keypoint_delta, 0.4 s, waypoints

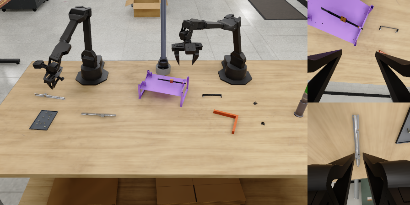R -590 871 1231, -33 94 6, -18 0 -98, 16. L 160 696 1184, 1 100 -5, 100 -1 6, 66. Camera 956, -1 63 78, 100 1 0

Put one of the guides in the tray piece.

R477545510501499502499499503
